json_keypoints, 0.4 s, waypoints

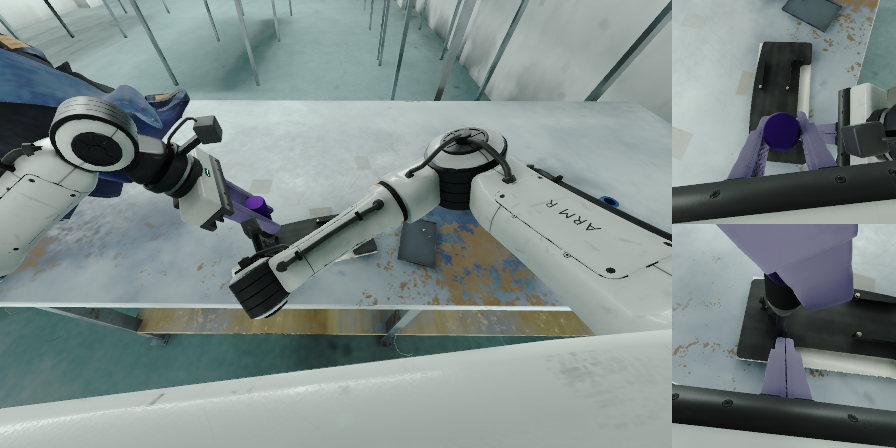R 403 97 34, 57 8 -82, 13 -99 0, 0. L 430 98 169, 18 -47 -86, -94 -35 0, 37. Base. Head -6 54. Camera 142 -8 529, 59 -6 -81, -10 -99 0
{"right": {"points": [335.0, 87.5, 132.7, 401.7, 106.4, 34.2, 404.4, 86.6, 34.2]}, "left": {"points": [408.6, 155.1, 272.2, 402.9, 88.5, 168.5, 456.6, 108.3, 168.6]}, "base": [0.0, 0.0, 0.000], "head": [-0.105, 0.942]}

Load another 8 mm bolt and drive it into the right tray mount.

{"right": {"points": [336.0, 86.9, 132.6, 402.0, 106.9, 33.9, 404.9, 87.0, 33.8]}, "left": {"points": [408.7, 155.1, 266.7, 419.9, 94.9, 163.0, 439.6, 102.2, 163.0]}}
